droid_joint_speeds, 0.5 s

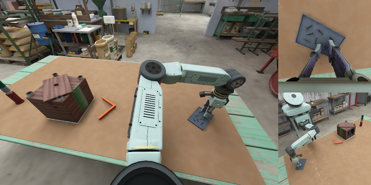R joints -10 105 97 92 75 83 -158, 674 -317 43, 0 1 -100, 98 -20 0, 20. Torso joints 581. Base. Head 10 43. Camera 238 14 556, 72 12 -68, 17 -99 0

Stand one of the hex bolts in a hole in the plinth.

[0.02, -0.03, 0.03, -0.01, 0.02, -0.02, 0.01, 0.84, -0.001, 0.000, 0.000, 0.000, 0.00, 0.00]
